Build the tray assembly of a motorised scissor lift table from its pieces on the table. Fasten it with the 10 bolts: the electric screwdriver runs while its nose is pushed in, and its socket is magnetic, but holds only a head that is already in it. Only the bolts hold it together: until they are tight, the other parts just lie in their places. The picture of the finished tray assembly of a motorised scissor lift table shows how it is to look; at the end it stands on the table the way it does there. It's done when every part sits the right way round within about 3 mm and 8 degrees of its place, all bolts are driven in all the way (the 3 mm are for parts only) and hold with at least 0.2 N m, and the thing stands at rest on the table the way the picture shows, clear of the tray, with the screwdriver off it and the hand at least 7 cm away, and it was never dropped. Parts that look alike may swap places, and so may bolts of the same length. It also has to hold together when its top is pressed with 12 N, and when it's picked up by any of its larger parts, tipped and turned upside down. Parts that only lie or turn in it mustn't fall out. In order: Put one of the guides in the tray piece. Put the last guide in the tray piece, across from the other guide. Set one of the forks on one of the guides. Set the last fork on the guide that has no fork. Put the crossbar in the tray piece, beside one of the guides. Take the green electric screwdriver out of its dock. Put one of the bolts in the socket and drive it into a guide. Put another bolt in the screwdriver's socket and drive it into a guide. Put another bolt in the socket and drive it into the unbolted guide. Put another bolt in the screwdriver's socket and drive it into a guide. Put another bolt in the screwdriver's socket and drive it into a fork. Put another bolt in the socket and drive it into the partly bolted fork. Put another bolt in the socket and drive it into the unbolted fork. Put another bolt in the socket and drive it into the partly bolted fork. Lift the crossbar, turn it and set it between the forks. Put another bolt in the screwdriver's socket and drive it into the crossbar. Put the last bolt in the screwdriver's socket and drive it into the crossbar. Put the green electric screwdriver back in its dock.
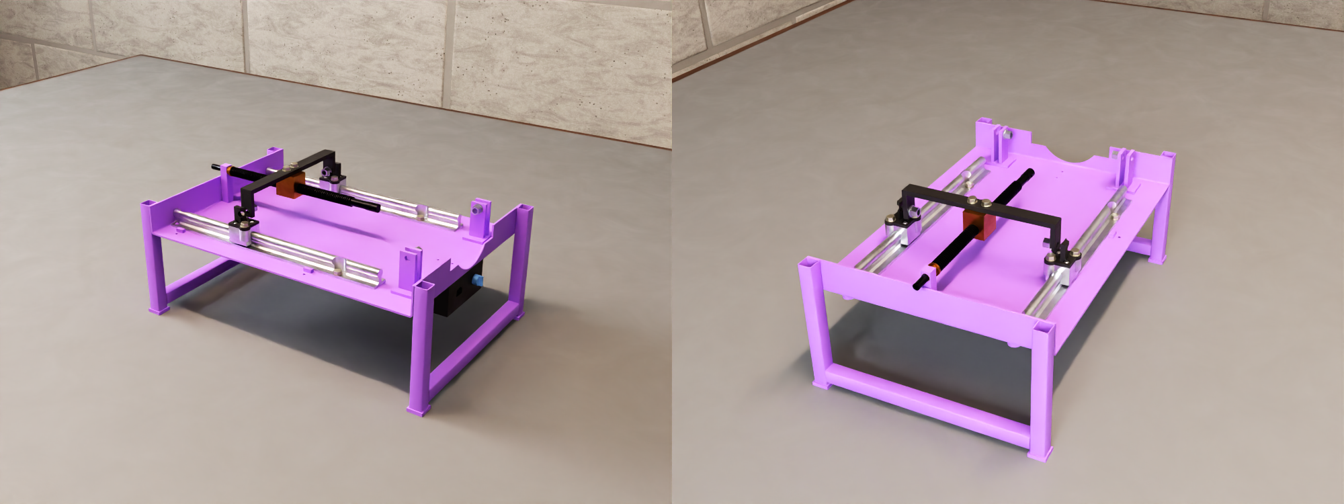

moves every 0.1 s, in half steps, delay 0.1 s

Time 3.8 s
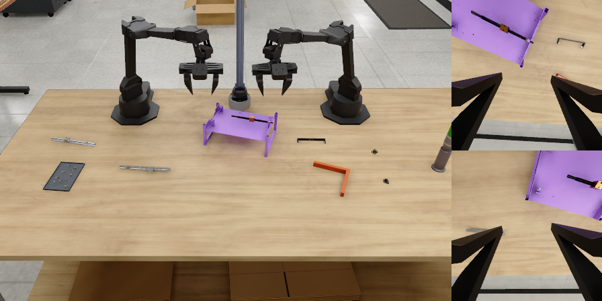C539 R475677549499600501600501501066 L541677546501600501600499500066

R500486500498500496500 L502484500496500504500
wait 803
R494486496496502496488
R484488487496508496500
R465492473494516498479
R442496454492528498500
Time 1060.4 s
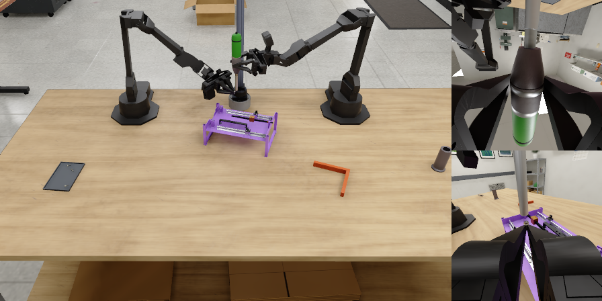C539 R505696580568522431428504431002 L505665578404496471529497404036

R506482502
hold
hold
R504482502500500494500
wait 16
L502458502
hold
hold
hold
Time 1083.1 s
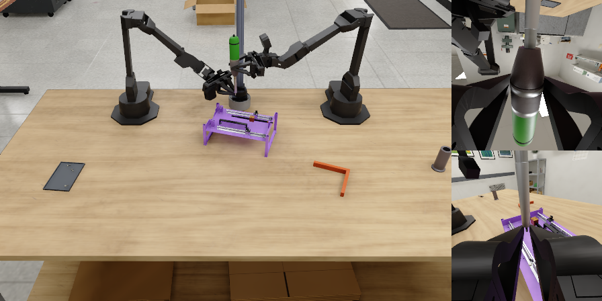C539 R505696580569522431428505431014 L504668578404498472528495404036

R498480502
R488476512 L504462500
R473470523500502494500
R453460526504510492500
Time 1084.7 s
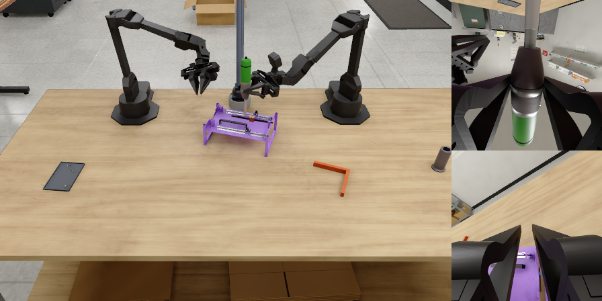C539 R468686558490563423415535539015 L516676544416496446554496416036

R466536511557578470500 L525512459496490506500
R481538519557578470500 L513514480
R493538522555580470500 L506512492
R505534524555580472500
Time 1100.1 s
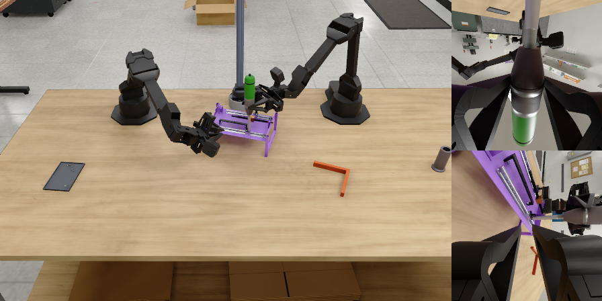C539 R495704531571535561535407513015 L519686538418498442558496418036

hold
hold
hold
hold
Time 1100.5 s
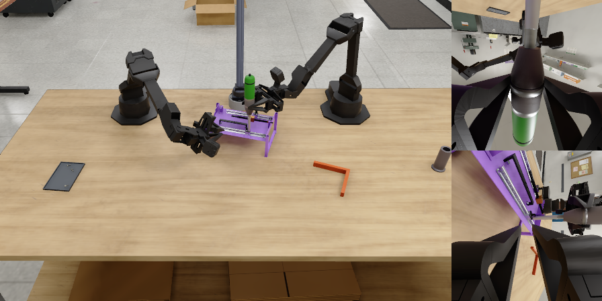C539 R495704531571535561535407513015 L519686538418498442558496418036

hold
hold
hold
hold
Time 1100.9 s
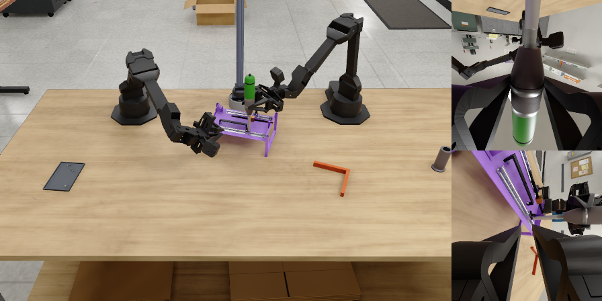C539 R495704531571535561535407513015 L519686538418498442558496418036

hold
hold
hold
hold
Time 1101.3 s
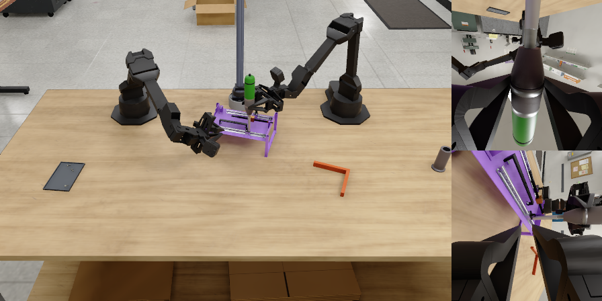C539 R495704531571535561535407513015 L519686538418498442558496418036

hold
hold
hold
hold
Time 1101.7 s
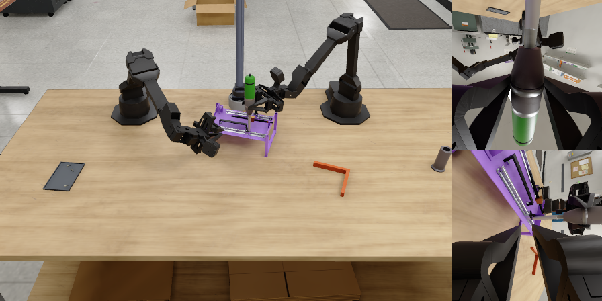C539 R495704531571535561535407513015 L519686538418497442558496418036

hold
hold
hold
hold
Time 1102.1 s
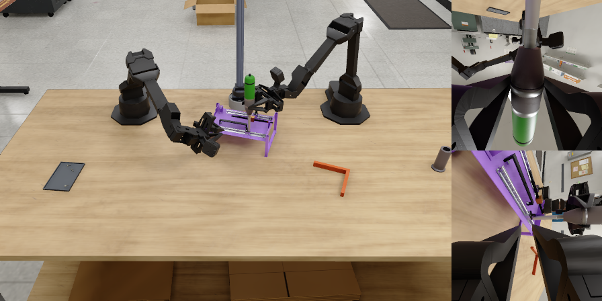C539 R495704531571535561535407513015 L519686538418497442558496418036

hold
hold
hold
hold
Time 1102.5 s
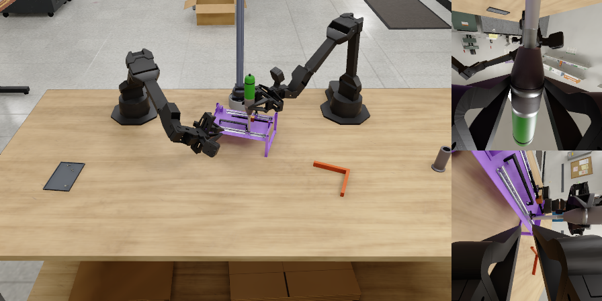C539 R495704531571535561535407513015 L519686538418497442558496418036

hold
hold
hold
hold
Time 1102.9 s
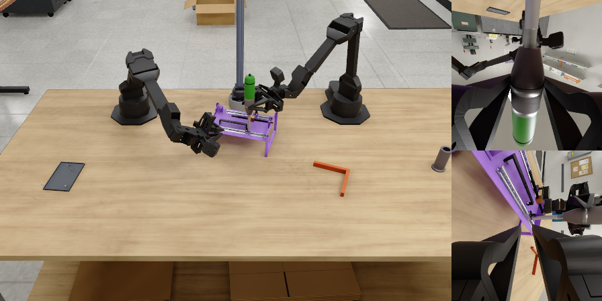C539 R495704531571535561535407513015 L519686538418497442558496418036

hold
hold
hold
hold
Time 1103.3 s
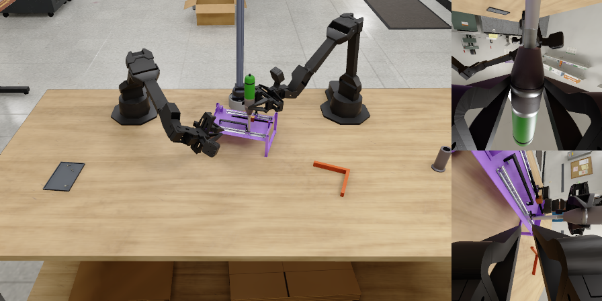C539 R495704531571535561535407513015 L519686538418497442558496418036

hold
hold
hold
hold
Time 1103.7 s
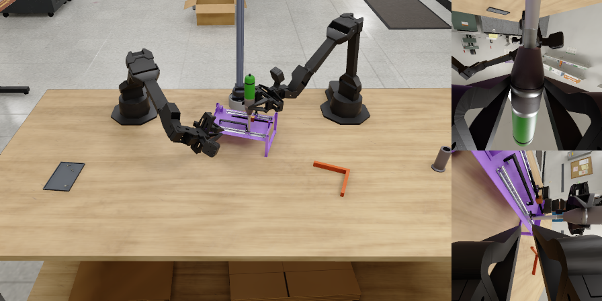C539 R495704531571535561535407513015 L519686538418497442558496418036

hold
hold
hold
hold
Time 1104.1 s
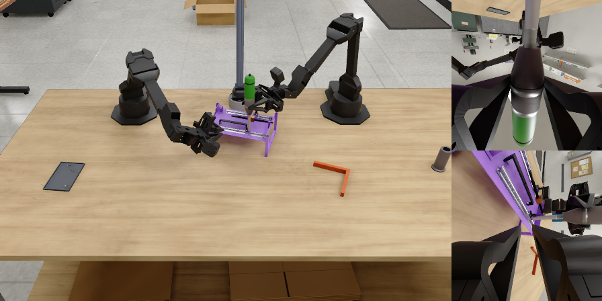C539 R495704531571535561535407513015 L519686538418497442558496418036

hold
hold
hold
hold
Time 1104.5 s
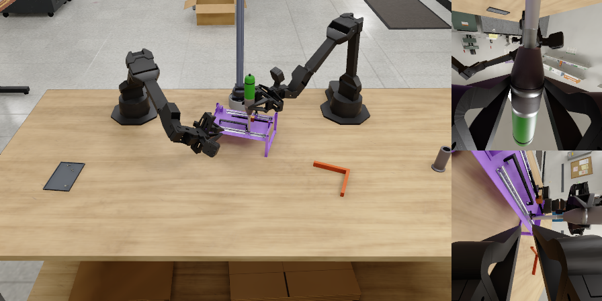C539 R495704531571535561535407513015 L519686538418497442558496418036

hold
hold
hold
hold
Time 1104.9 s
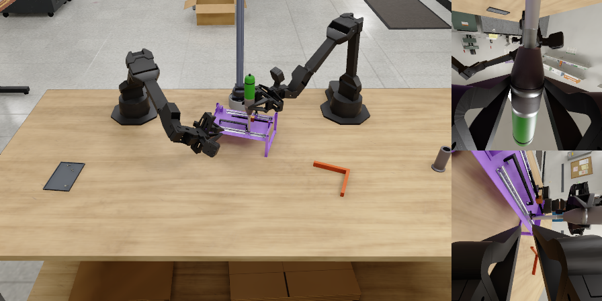C539 R495704531571535561535407513015 L519686538418497442558496418036

hold
hold
hold
hold
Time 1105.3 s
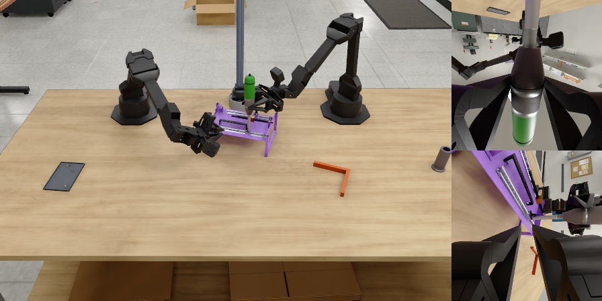C539 R495704531571535561535407513015 L519686538418497442558496418036

hold
hold
hold
hold
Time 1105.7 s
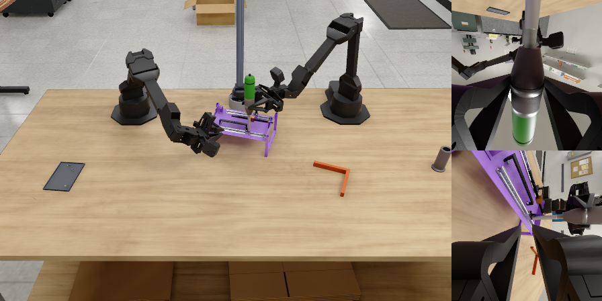C539 R495704531571535561535407513015 L519686538418497442558496418036

hold
hold
hold
hold
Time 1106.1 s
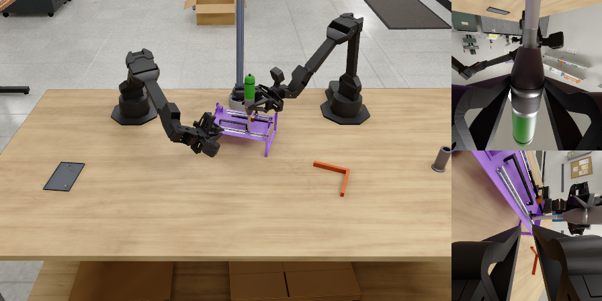C539 R495704531571535561535407513015 L519686538418497442558496418036

hold
hold
hold
hold
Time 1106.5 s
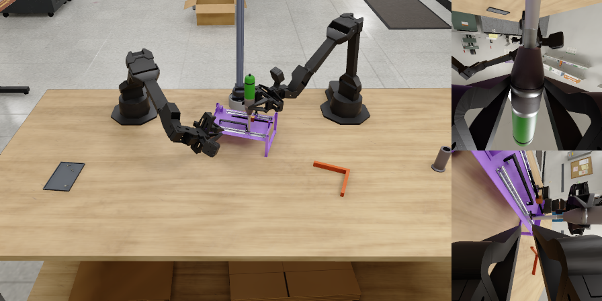C539 R495704531571535561535407513015 L519686538418497442558496418036

hold
hold
hold
hold
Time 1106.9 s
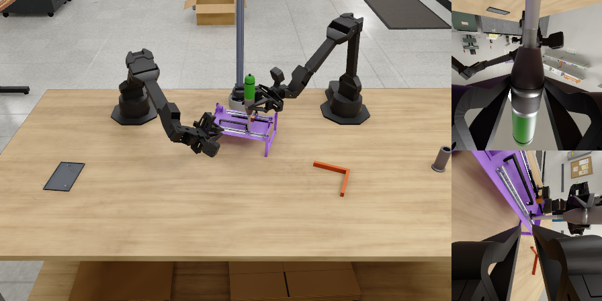C539 R495704531571535561535407513015 L519686538418497442558496418036

hold
hold
hold
hold
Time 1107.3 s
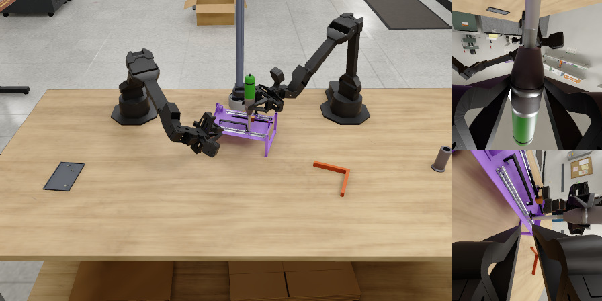C539 R495704531571535561535407513015 L519686538418497442558496418036

hold
R492478492492502496500 L498488500498500504500
R479478483486504498503 L500498500498500502500
R457486465478508503500 L500504500500500500500
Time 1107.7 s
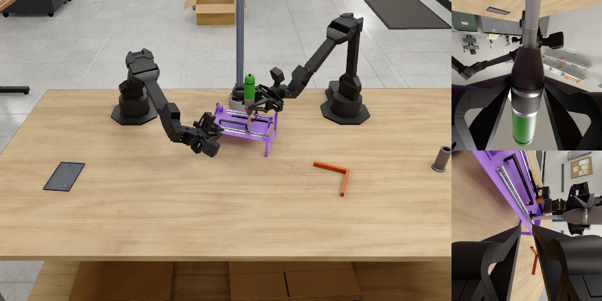C539 R495705531571536560535407514017 L519686538418497442558496418036

R434490448472510505494 L500508500
R414492435464512507500 L500508500
R395498428462514511500 L500508500
R385502426461514515500 L500508500500500498500
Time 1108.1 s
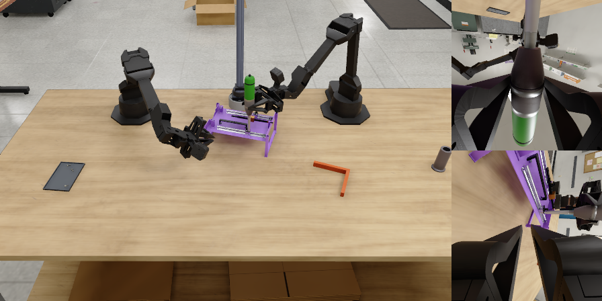C539 R485708524572546553540411523011 L519687538418497442558496418036

R379504428461514517500 L500510500
R374504434461512519500 L502510500
R372504440461510519500 L502512500
R368502446463508521500 L502512500502500498500
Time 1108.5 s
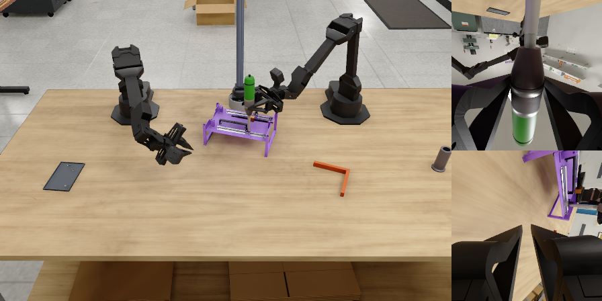C539 R466714513569561539551421534011 L519687538418497443558496418036

R364500451463508521500
R362496457465506523500 L502514500502500496500
R361494461467504525500
R359492467469504527500 L502516500
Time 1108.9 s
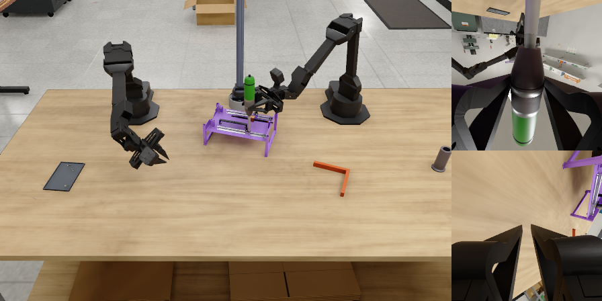C539 R441719505560576524563437545011 L519687538418497443558495418036

R355492473469502527500
R353492479471502527500
R353490485473500529500
R354490491475500529500
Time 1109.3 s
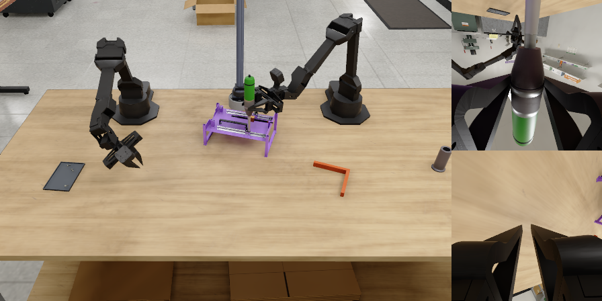C539 R418722502548587514571453552011 L519687538418497443557495418036

R354488497475498531500 L502516500
R352484503477498531500
R352482507479498533500
R354478513481496533500
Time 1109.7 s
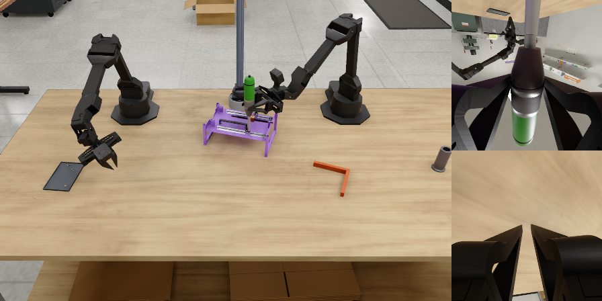C539 R395724503533594506577470556011 L519687538418497443557495418036

R357476519483496533500
R359474525485494533500 L502516500
R361474531487494532500
R375476532489494530500
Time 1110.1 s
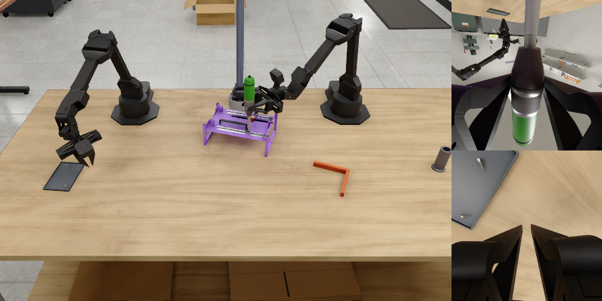C539 R373725507516599502578486560011 L519688538418497443557495418036

R393484530491494526500
R421508523493496520500
R447536516496496514500
R468548509
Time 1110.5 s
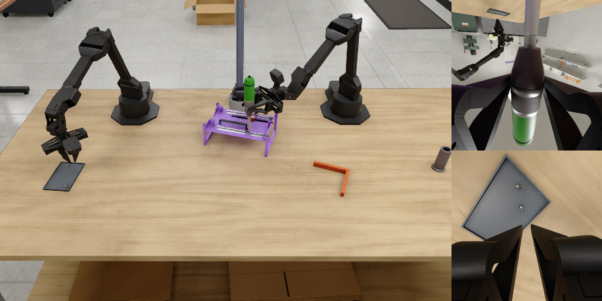C539 R358727512505600501578495562011 L519688538418497443557495418036

R486550504 L502516500
R494536502
hold
R496498496
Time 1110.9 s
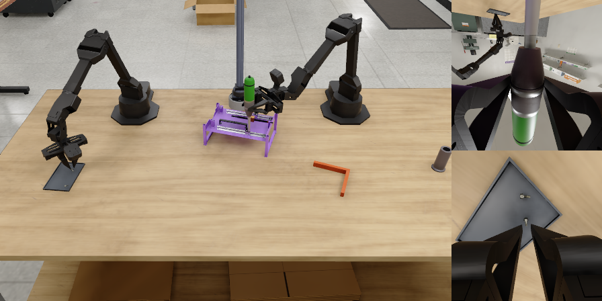C539 R357735513504600501578497563011 L519688538418497443558495418036

R496486492496500502500 L502516500
R494484492
hold
hold
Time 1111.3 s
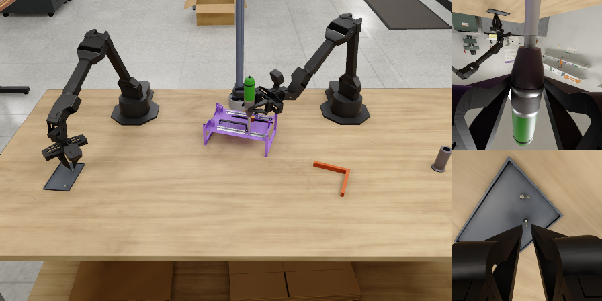C539 R357735513504600501578497563011 L519688538418497443558495418036

hold
hold
hold
hold
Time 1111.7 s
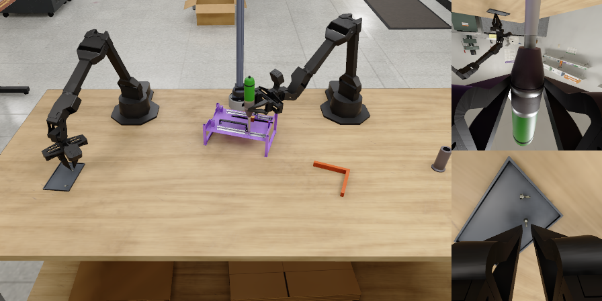C539 R357735513504600501578497563011 L519688538418497443558495418036

hold
hold
hold
hold
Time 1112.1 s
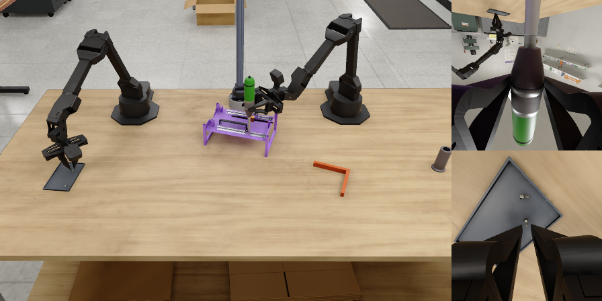C539 R357735513504600501578497563011 L519688538418497443558495418036

hold
hold
hold
hold
